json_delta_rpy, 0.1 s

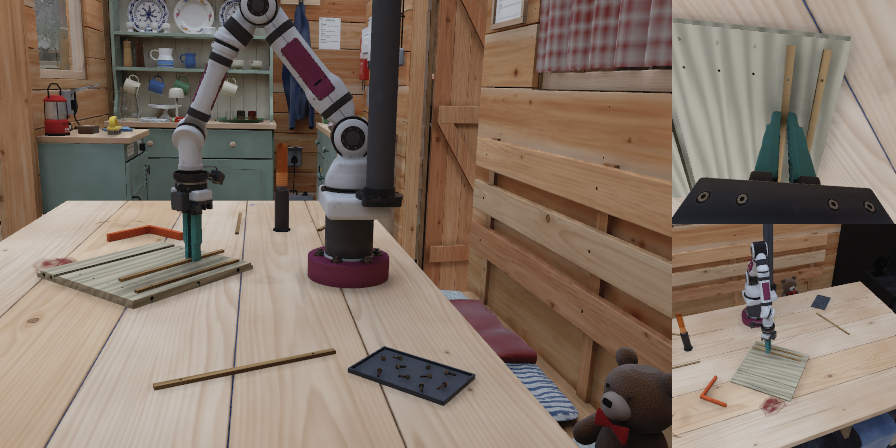R 320 -28 802, 0 0 -100, -75 67 0, 8. Camera 188 1221 1149, -13 -97 -22, -99 12 2

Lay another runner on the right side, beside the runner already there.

{"arm": {"position": {"x": 0.0, "y": 0.0, "z": -2.3}, "grip": 0.00}}
